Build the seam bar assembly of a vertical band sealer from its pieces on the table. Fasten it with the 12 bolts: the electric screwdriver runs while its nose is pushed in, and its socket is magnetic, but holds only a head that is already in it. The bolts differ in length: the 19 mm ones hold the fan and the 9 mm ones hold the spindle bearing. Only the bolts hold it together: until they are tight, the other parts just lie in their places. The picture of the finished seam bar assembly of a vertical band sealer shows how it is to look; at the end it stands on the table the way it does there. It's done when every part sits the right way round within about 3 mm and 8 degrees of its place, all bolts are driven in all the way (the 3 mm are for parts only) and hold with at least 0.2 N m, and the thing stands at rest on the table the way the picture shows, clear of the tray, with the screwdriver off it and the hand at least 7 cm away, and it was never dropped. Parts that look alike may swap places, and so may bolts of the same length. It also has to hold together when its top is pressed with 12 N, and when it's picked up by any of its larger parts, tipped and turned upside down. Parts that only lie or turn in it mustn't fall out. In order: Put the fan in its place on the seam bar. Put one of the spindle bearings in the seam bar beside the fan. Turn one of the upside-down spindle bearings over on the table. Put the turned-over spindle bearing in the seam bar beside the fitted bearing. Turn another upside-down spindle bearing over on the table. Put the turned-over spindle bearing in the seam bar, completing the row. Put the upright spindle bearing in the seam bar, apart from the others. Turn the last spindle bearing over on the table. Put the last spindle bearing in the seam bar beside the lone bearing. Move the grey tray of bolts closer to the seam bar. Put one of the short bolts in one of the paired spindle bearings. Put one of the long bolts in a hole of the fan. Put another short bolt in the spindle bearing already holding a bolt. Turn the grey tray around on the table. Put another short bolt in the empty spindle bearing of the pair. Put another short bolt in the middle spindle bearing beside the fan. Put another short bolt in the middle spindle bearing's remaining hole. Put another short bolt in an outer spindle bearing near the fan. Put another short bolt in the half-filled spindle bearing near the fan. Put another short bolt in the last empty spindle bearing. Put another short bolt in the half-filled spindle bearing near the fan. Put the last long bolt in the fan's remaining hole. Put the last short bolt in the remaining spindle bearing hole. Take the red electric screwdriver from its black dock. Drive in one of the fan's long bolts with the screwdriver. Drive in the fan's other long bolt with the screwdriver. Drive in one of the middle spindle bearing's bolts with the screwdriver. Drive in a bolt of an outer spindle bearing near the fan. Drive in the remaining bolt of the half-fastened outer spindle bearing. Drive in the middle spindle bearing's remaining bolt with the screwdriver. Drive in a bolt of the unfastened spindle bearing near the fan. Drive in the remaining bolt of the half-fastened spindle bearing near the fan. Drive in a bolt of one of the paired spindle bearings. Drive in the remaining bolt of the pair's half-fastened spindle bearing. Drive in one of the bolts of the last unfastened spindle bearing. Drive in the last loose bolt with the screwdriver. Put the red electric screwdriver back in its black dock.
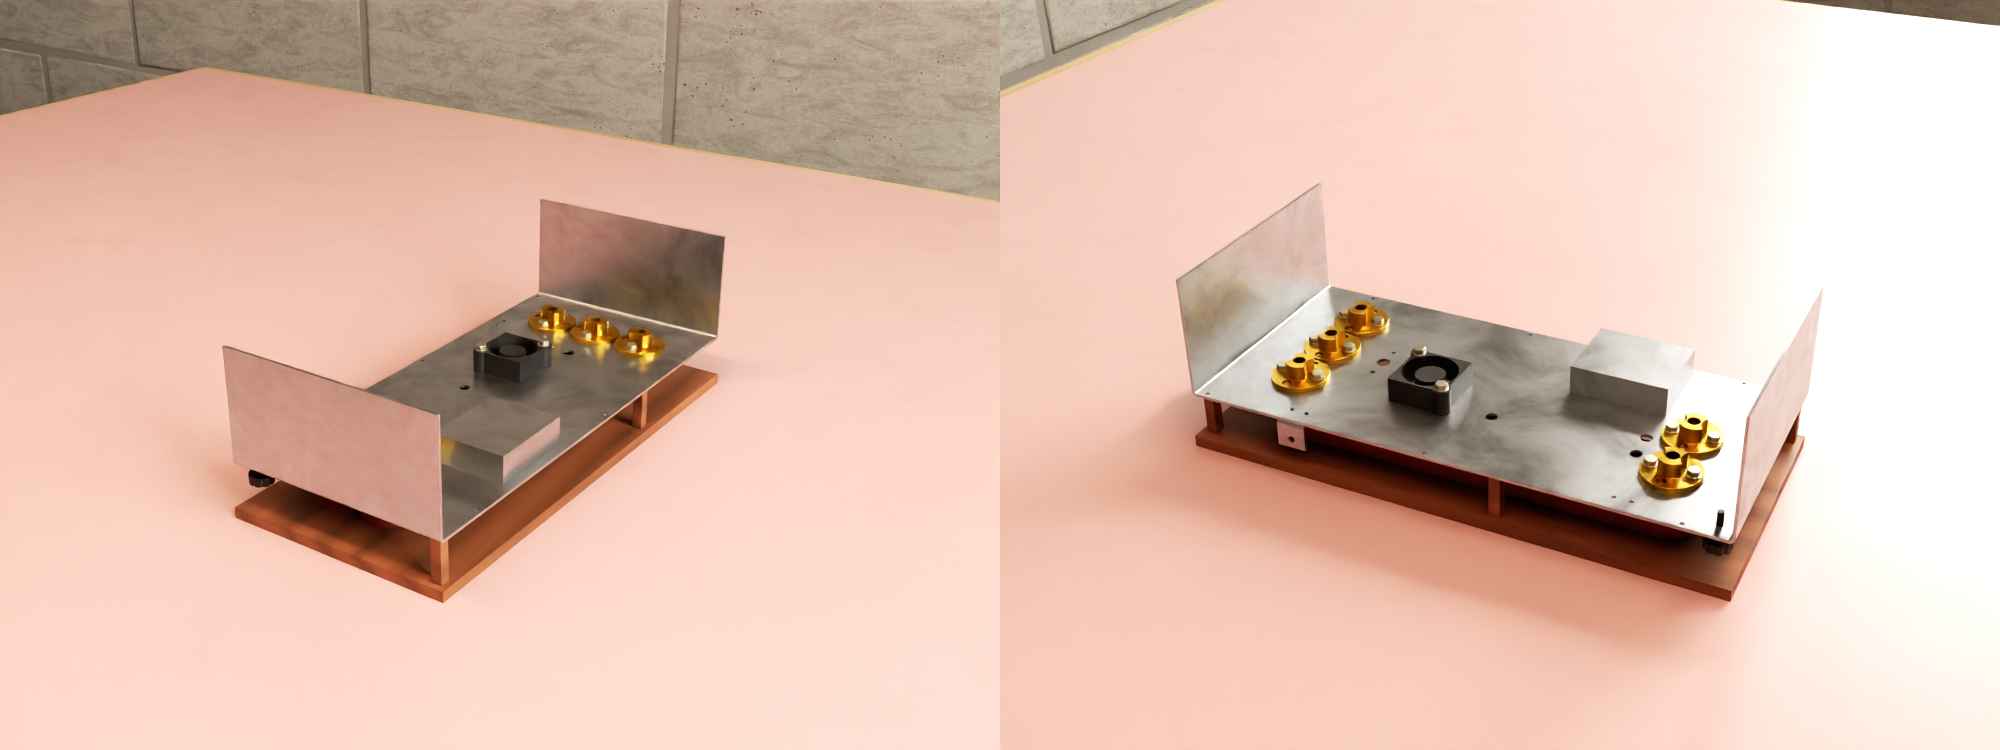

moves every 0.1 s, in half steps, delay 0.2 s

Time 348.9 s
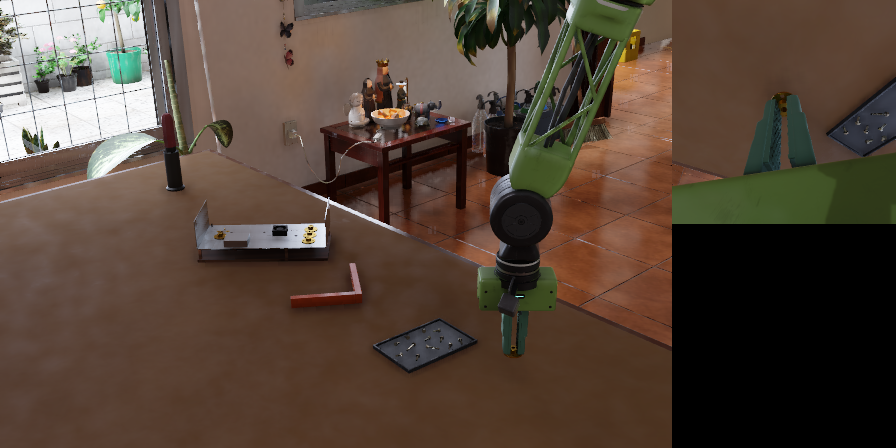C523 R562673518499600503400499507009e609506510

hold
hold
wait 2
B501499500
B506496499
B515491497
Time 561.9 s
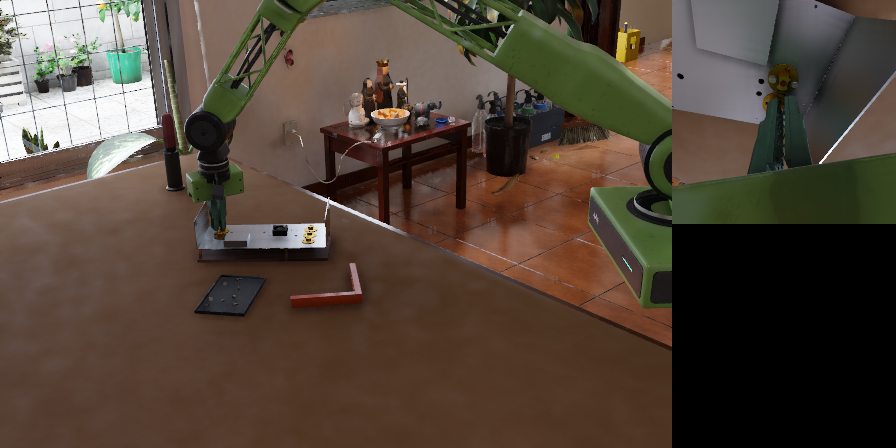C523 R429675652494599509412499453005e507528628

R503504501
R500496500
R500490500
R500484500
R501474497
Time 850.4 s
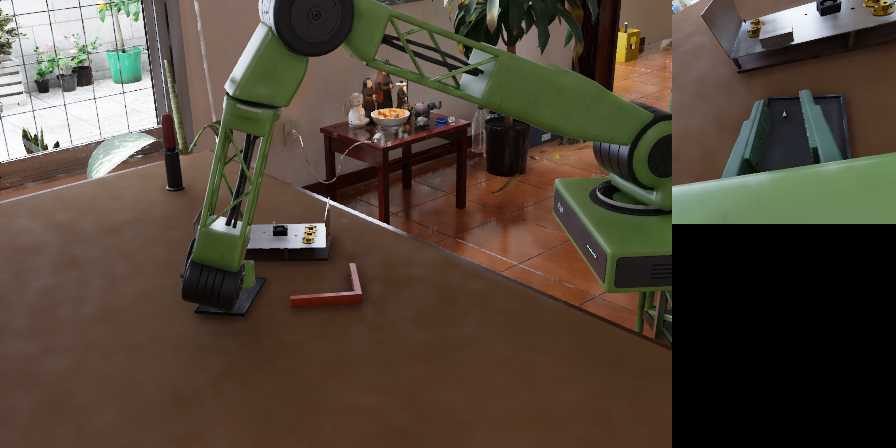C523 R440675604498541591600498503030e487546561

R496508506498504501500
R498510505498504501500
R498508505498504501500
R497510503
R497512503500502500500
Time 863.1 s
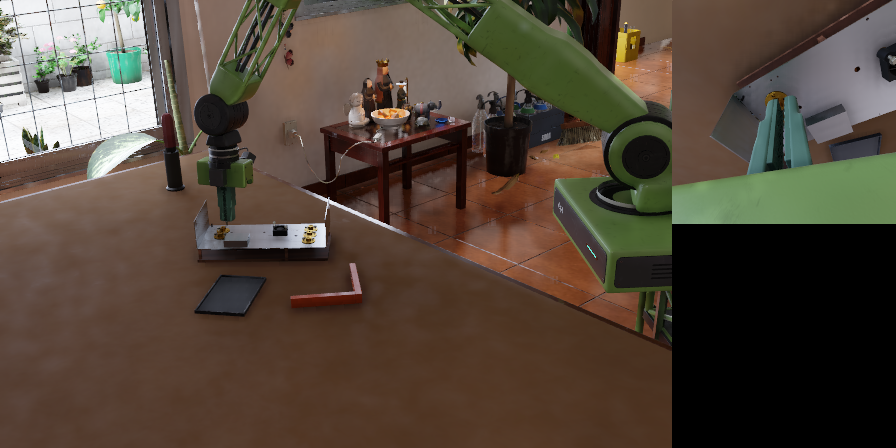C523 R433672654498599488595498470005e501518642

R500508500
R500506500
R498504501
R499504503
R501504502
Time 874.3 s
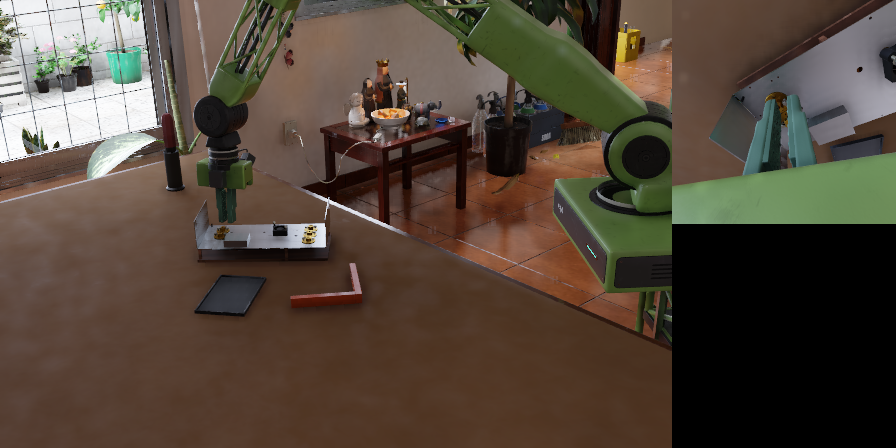C523 R433669654498599488595499470010e503515641

R501448502
R500464500
R500482500
hold
hold
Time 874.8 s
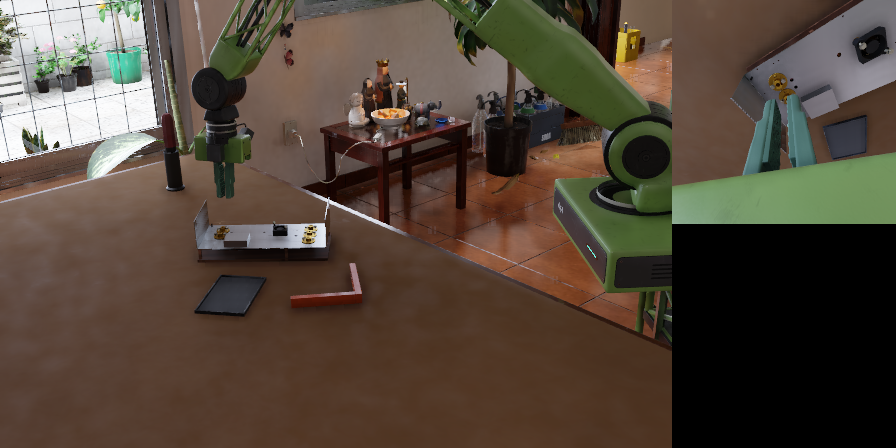C523 R433656654498599488595499470010e509508640

hold
hold
hold
hold
B502496494
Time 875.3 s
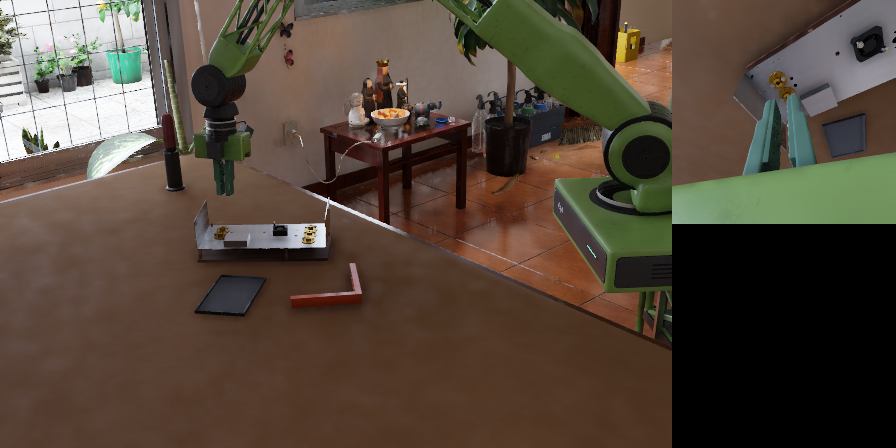C523 R433656655498599488595499470010e509508640

B508489479
R501500504 B516480461
B522473448
B525471444
B524475449
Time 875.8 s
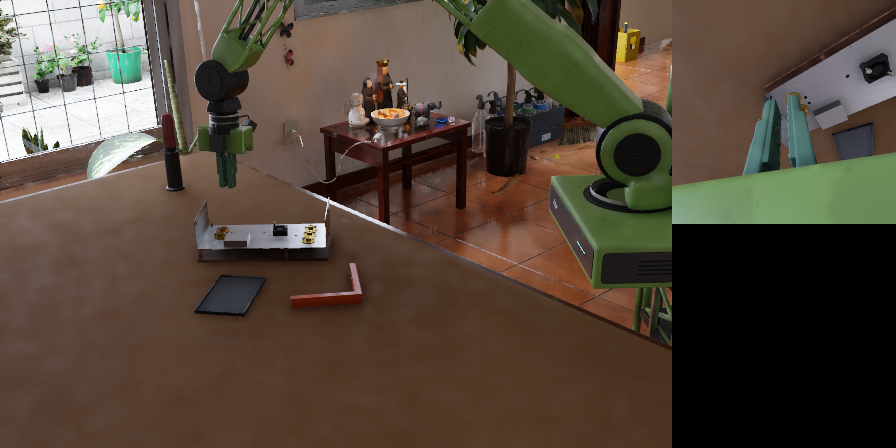C523 R433656671497599489594499465010e508508652

B518483464
B508492483
hold
hold
R500502500
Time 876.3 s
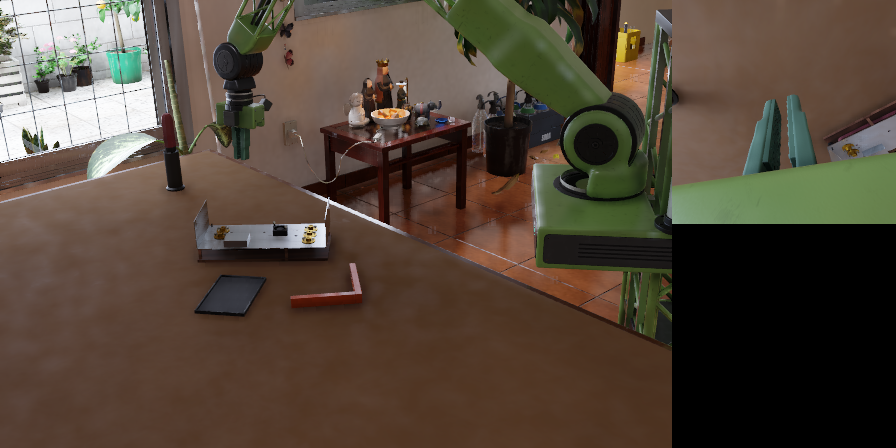C523 R436656715495599489587498451010e506508685

hold
hold
hold
hold
hold
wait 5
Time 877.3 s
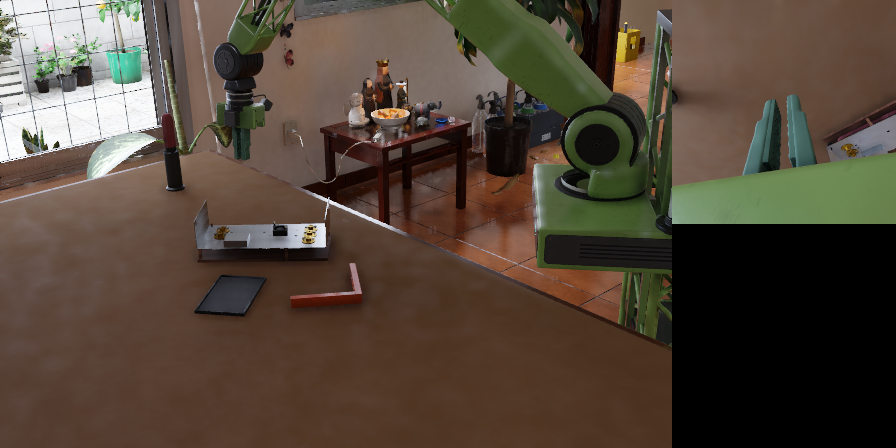C523 R436656714495599489587499451010e506508685

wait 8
R500500500500500500538
R500498500
R500496500
R500492500
R498488501
R493480504
R487474511
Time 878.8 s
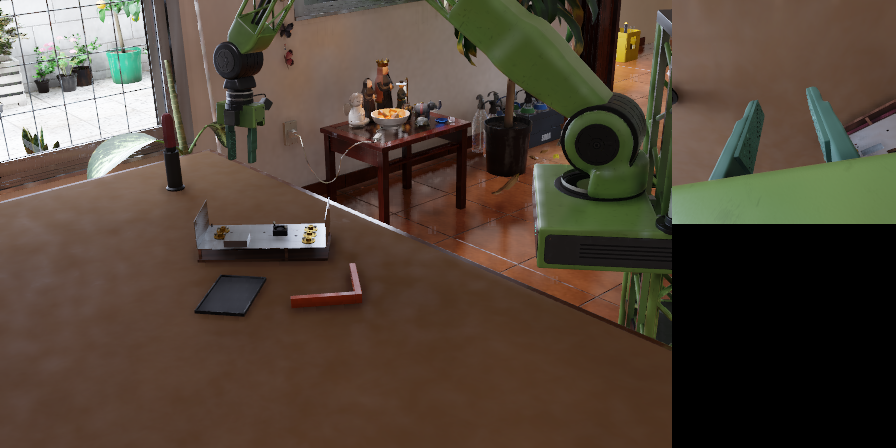C523 R436655714495599489587499451048e507507684

R474464517502500499500
R462456524
R449450530504500499500
R441446537
R433446540503500497500
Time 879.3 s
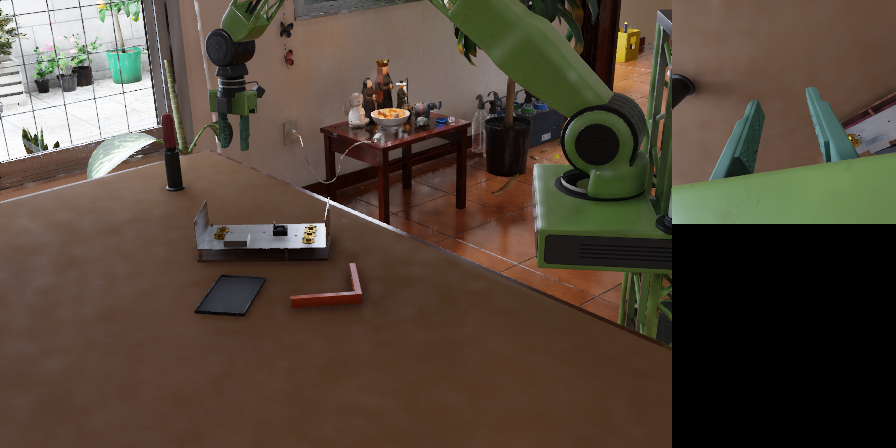C523 R429646718496599490587499451048e507507684

R431450545
R427456546504500499500
R425458547504500499500
R423466545504500499500
R423472547504500499500
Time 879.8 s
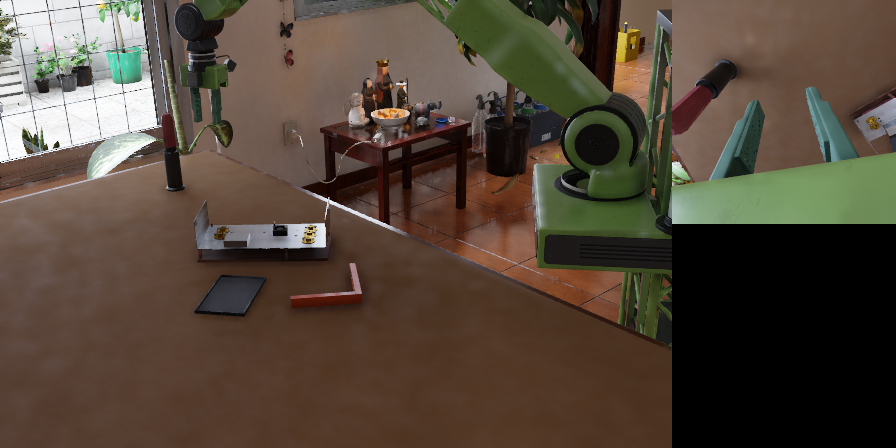C523 R411632730498600493587498451048e501515687

R426478544
R429482541502500499500
R440492535504500499500
R455502528
R470508519
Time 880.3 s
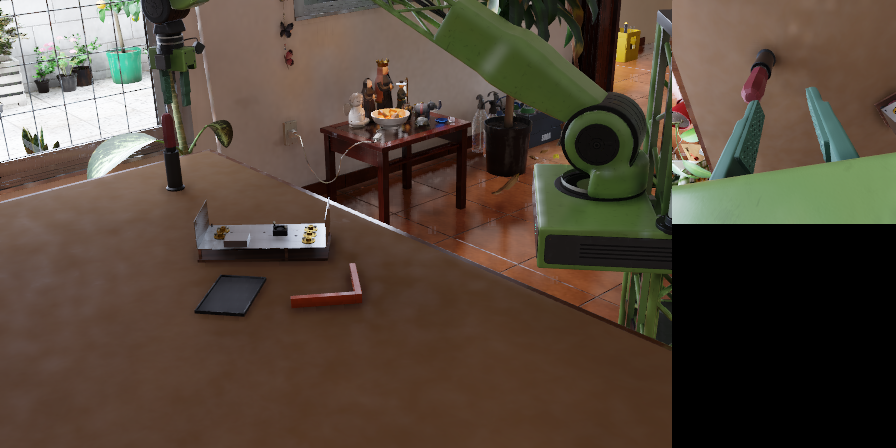C523 R392625742500600495587498451048e490533693

R482512510
R492510503
R498508501
hold
hold
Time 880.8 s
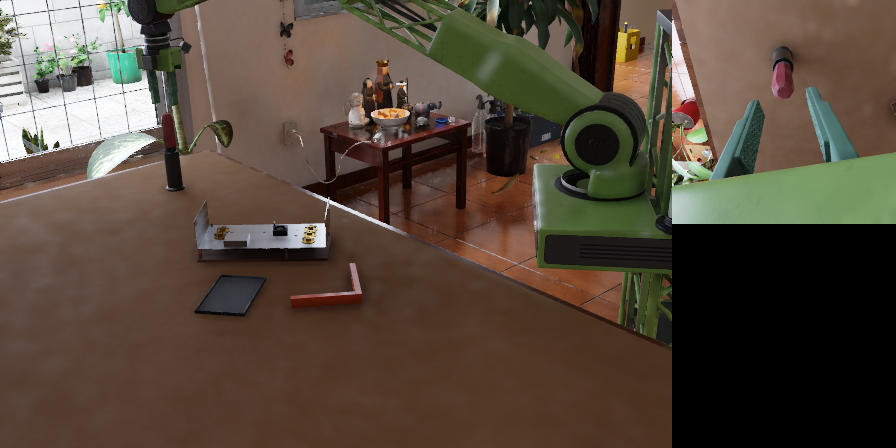C523 R386627745500600496587498451048e487540694

hold
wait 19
R500504500
R499512498
R497522499
R497530499
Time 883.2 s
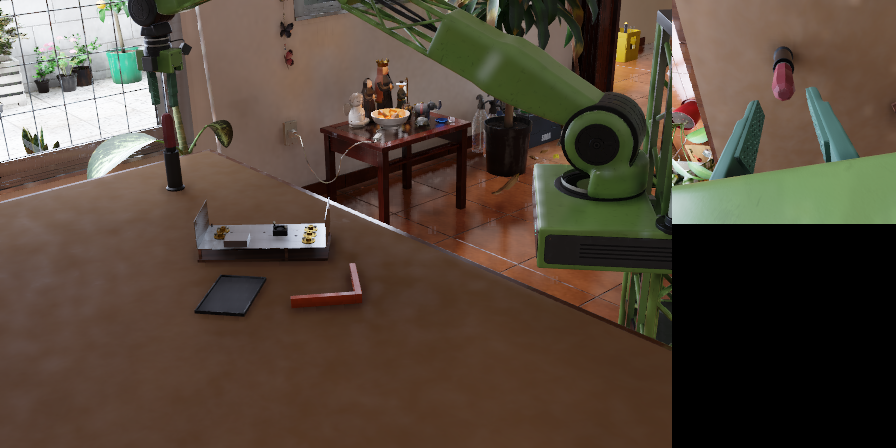C523 R386628745500600496587498451048e487540695

R500538500
R500544500
R500550500
R500552500
R500550500
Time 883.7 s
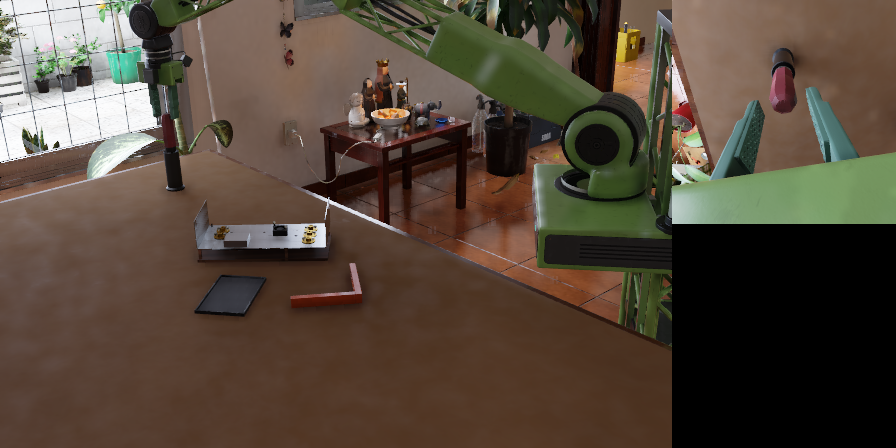C523 R386638745500600496587498451048e485544695

R498542501
R500528500
R501514502
hold
hold
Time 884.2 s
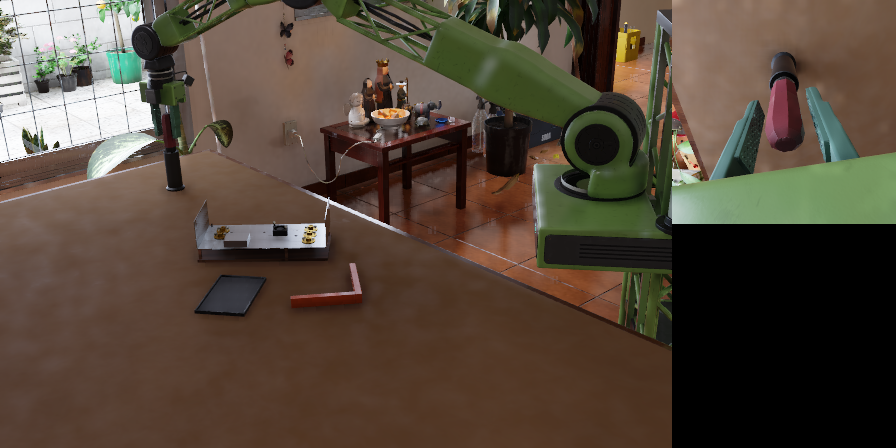C523 R386648745500600496587498451048e483548696

R499500498500500500460
R499500498500500500460
R500500500500500500460
hold
hold
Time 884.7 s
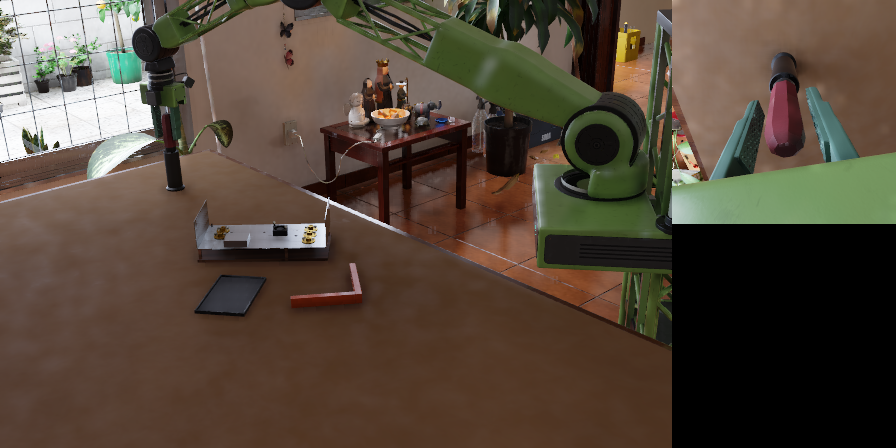C523 R386649745500600496587498451048e483548696

R500500500500500500461
hold
hold
hold
hold
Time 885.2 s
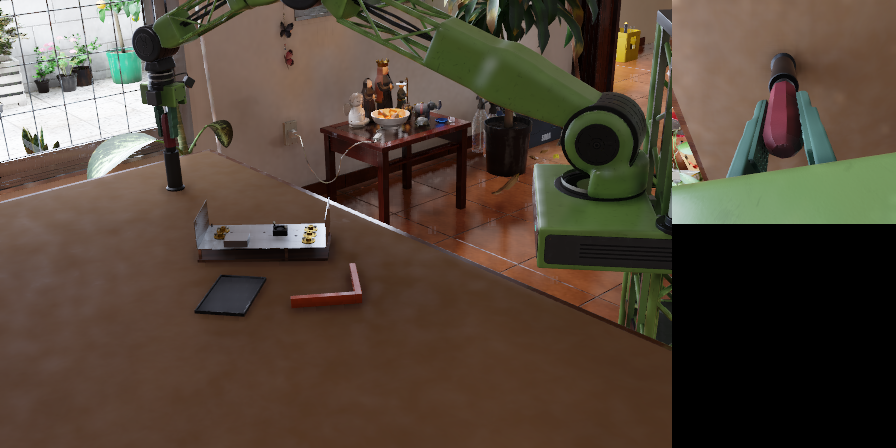C523 R386649745500600496587498451028e483548696

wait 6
R500498500
R500494500
R500486500
R500474500
R500458500
R500444500
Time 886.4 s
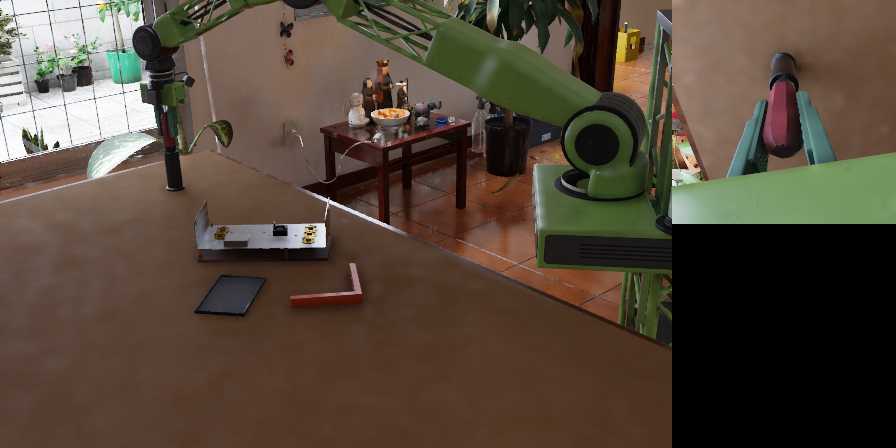C523 R386647745500600496587498451028e484547696

R500434500
R500432500
R500430500
R500426500
R501432502
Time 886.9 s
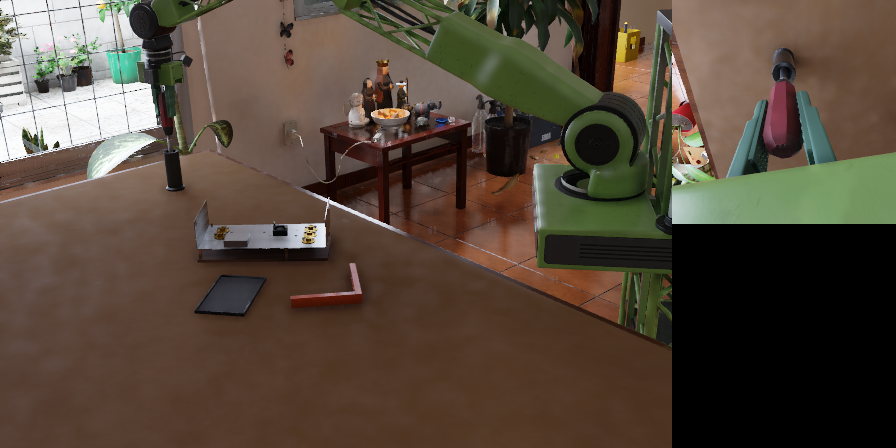C523 R386632745500600496587498451028e486541695

R501446502
R501464502
R500474500
R500486500
hold
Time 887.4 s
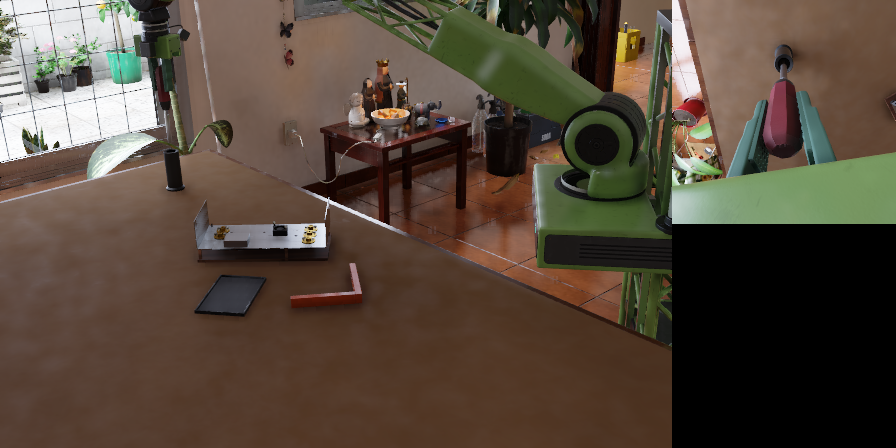C523 R386618745500600496587498451028e488538694

hold
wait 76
R501498497
R508496491
R514494480
R523492467
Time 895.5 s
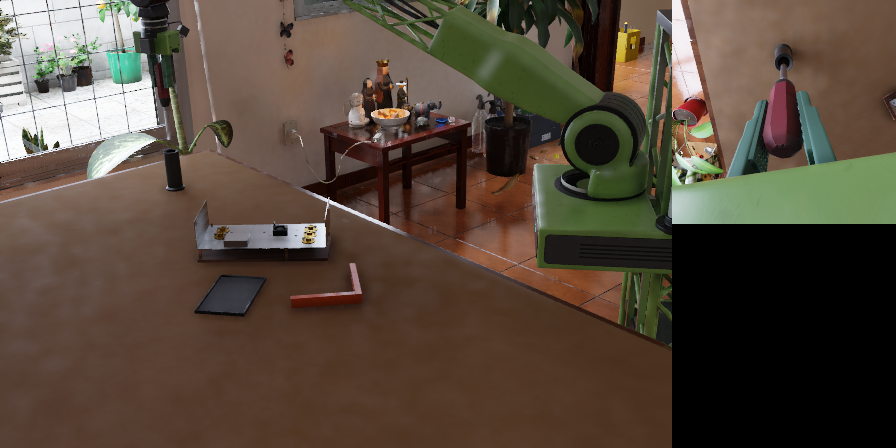C523 R386617744500600496587498451028e489536693

R531494455
R543494441
R554492429
R560492422
R565494423
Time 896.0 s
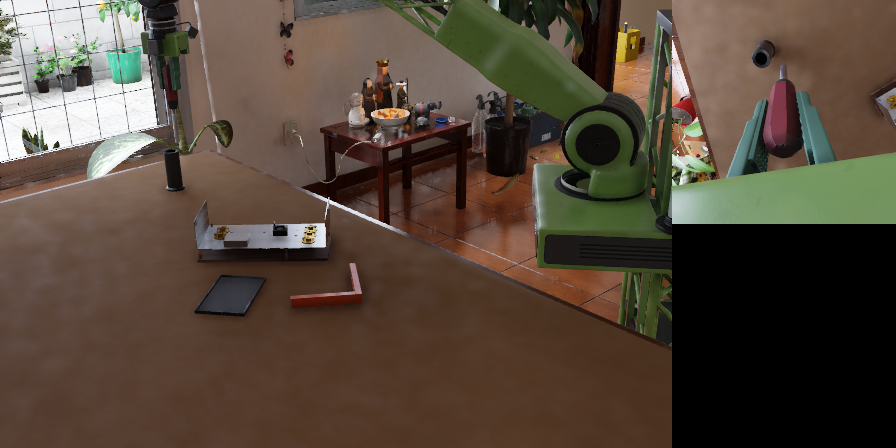C523 R396616731500600496587499451028e496519685

R565498423
R563498419
R563498417
R561500420
R560504421
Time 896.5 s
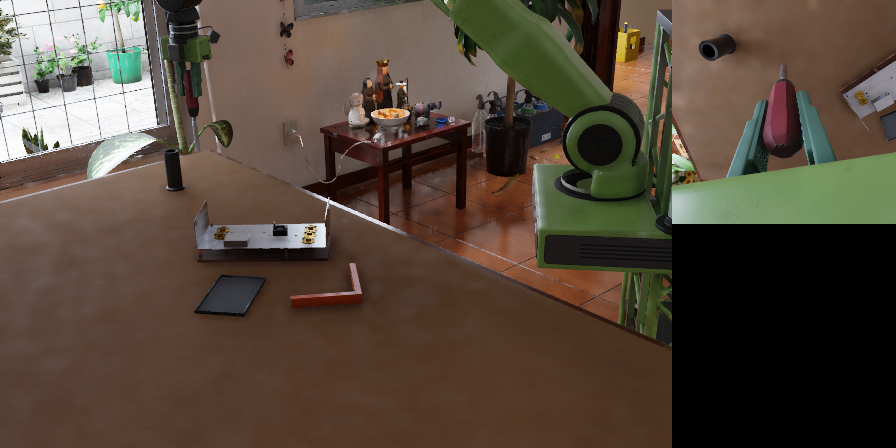C523 R413615710500600496587499451028e508500672

R560506422
R563506424
R561506424
R558510423
R558514421
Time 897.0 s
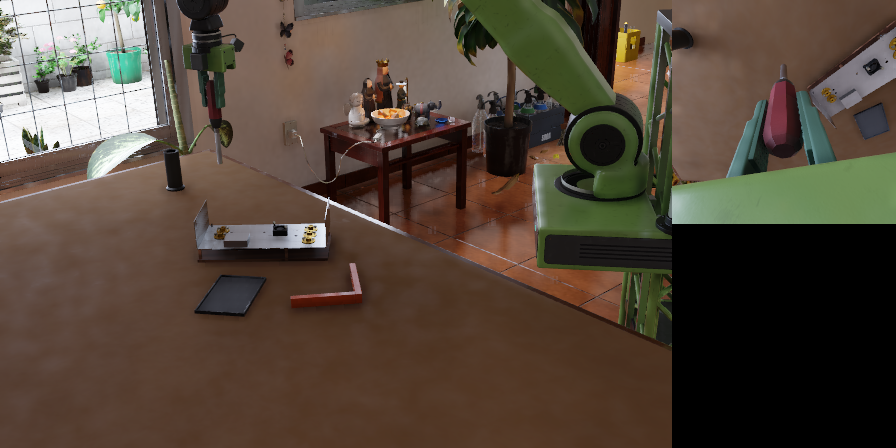C523 R429617689500600496587499451028e518488660

R558514423
R559514425
R560514422
R558516423
R555516426
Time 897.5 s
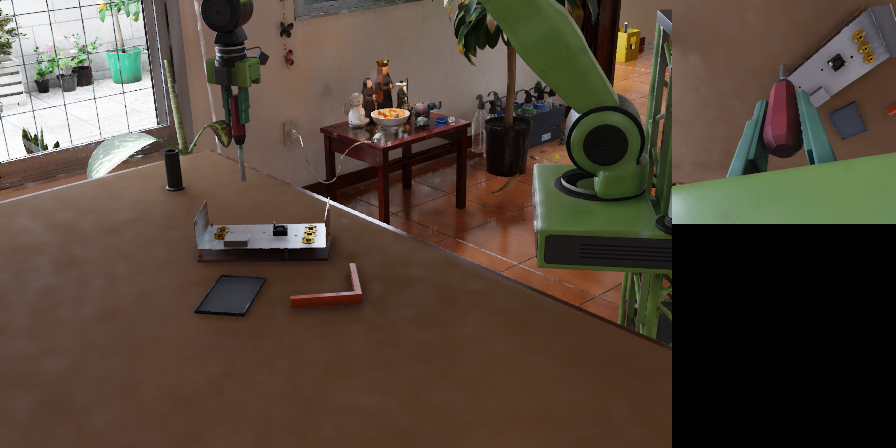C523 R444622668500600496587498451028e525480649

R551516432
R544516443
R534512457
R523510473
R513506483
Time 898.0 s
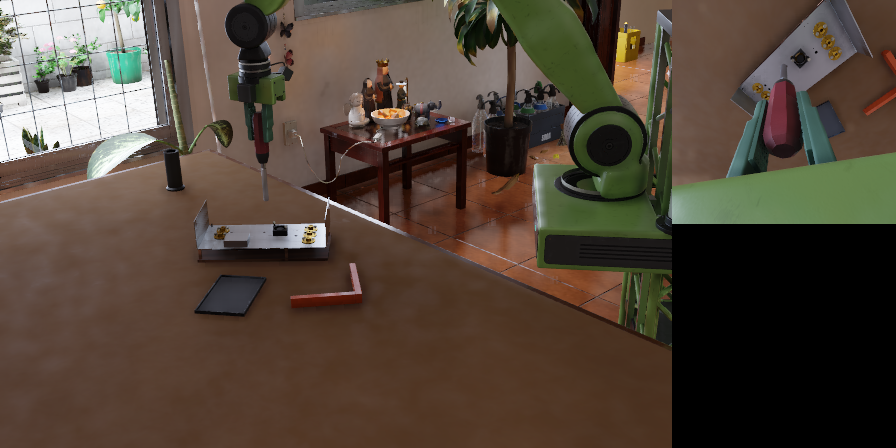C523 R457626652500600496587498451028e529476640

hold
hold
hold
hold
hold
hold
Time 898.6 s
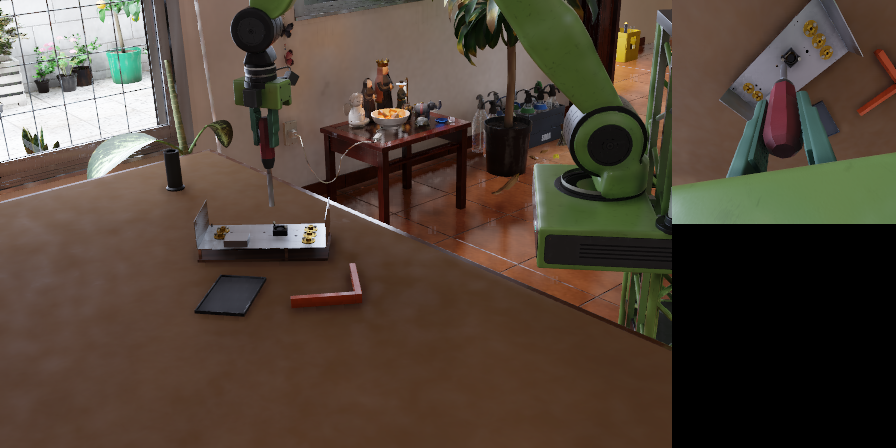C523 R458627650500600496587498451028e530476639

R500500500
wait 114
R501506502
R501516502
R501528504
R502532506
R502526506
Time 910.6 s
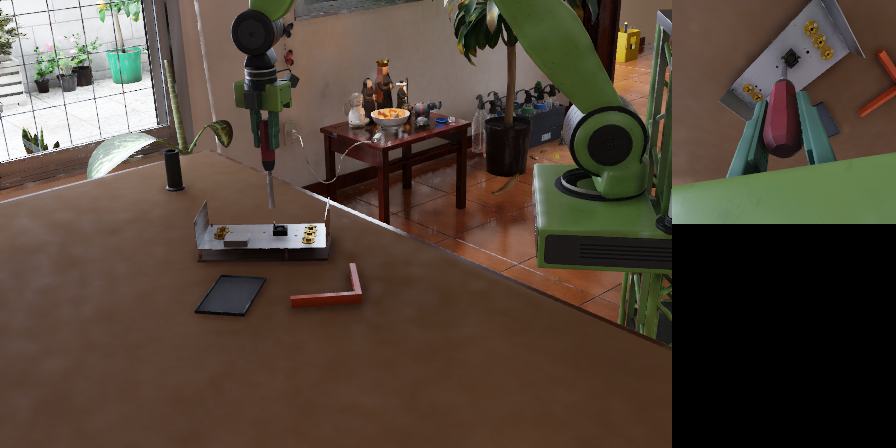C523 R458630650500600496587498451028e527477640

R501518502
R500510500
R500508500
R500506500
hold
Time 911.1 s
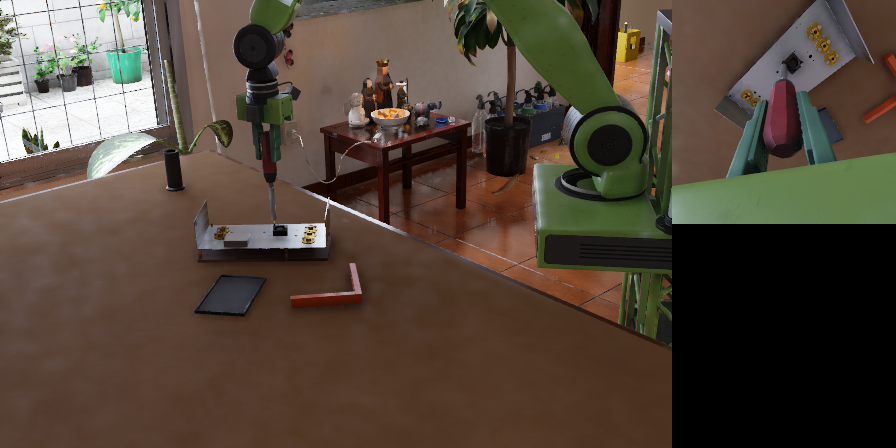C523 R458636651500600496587498451028e524480641

R499502498
R500502500
R500502500
R503500501
hold
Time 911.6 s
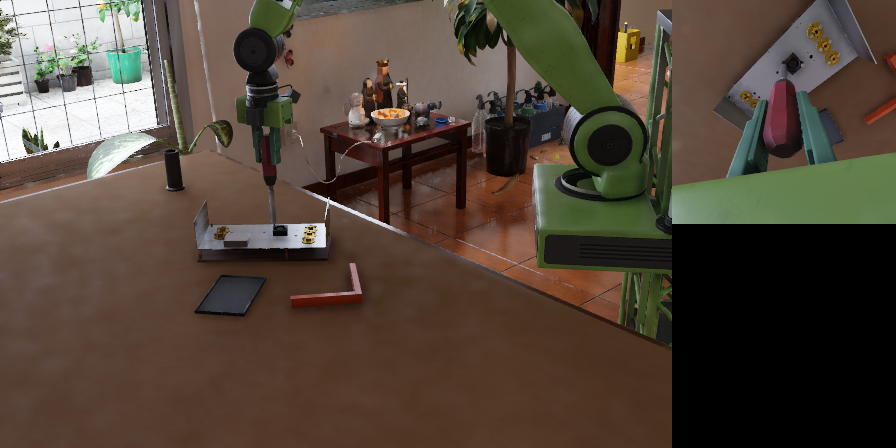C523 R458637651500600496587498451028e523480641

hold
R501502502
R501504502
hold
R500504500
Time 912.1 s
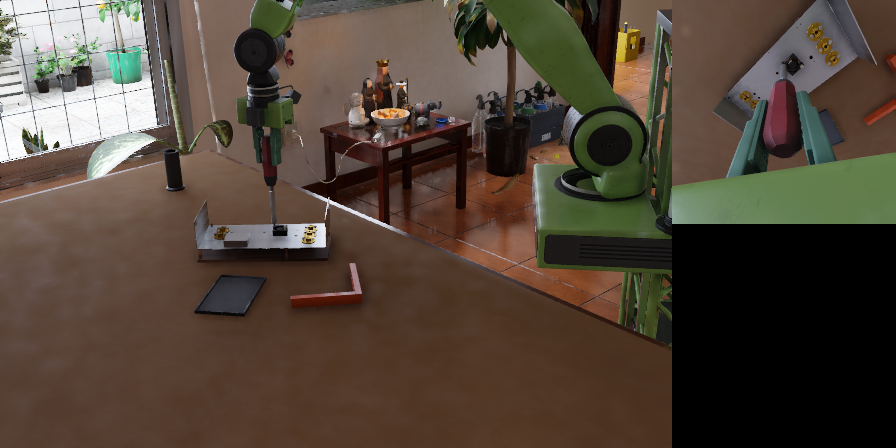C523 R459638651500600496587498451028e523481641

hold
R500506500
R500508500
R500508500
hold
